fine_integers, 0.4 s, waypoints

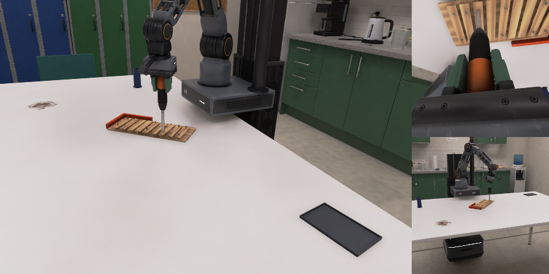R 385 221 187, -9 -12 -99, 78 -63 0, 33. Base. Camera 726 1208 469, -42 -81 -41, -89 45 3
38497,22142,18659,27693,13242,-2063,3311,0,0,0

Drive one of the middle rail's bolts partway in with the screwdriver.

39919,20880,18523,28415,13738,-2879,13,2,1,-3
